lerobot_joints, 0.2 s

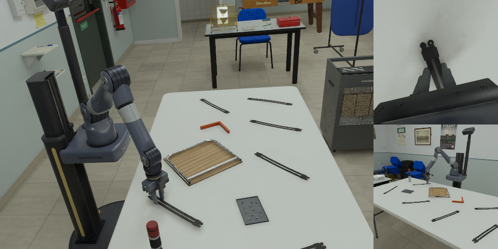R joints 44 58 89 0 34 -6, 387 -316 27, 0 0 -100, 62 79 0, 27. Torso joints 531. Base. Camera 701 -1396 986, -12 87 -48, 99 9 -10
{"j1.pos": 44.1, "j2.pos": 57.5, "j3.pos": 88.6, "j4.pos": 0.5, "j5.pos": 33.7, "j6.pos": -6.4, "grip.pos": 25, "t1.pos": 530.6, "forward.pos": 0.0, "left.pos": 0.0, "turn_left.pos": 0.0}

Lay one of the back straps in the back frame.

{"j1.pos": 40.0, "j2.pos": 55.0, "j3.pos": 89.4, "j4.pos": 0.5, "j5.pos": 35.4, "j6.pos": -12.3, "grip.pos": 20, "t1.pos": 530.6, "forward.pos": 0.0, "left.pos": 0.0, "turn_left.pos": 0.0}
